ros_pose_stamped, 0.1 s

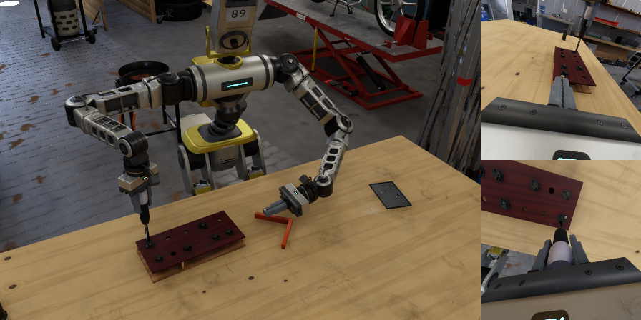R 365 -421 952, 0 0 -100, 52 -85 0, 34. L 452 -50 862, 0 -98 -19, -100 0 0, 2. Base. Camera 1428 -606 1794, -76 36 -55, 42 91 0
right_pose: {position: {x: 0.3651, y: -0.4206, z: 0.9522}, orientation: {x: -0.962, y: -0.272, z: -0.001, w: 0.001}}
right_gripper: {position: 0.0343}
left_pose: {position: {x: 0.4518, y: -0.0497, z: 0.8622}, orientation: {x: 0.546, y: -0.547, z: 0.448, w: 0.450}}
left_gripper: {position: 0.0017}
base: {forward: 0.0000, left: 0.0000, turn_left: 0.000}

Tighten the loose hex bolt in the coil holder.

right_pose: {position: {x: 0.3651, y: -0.4206, z: 0.9582}, orientation: {x: -0.958, y: -0.287, z: -0.001, w: 0.002}}
right_gripper: {position: 0.0000}
left_pose: {position: {x: 0.4520, y: -0.0498, z: 0.8621}, orientation: {x: 0.546, y: -0.547, z: 0.448, w: 0.450}}
left_gripper: {position: 0.0005}
base: {forward: -0.0002, left: 0.0000, turn_left: 0.000}
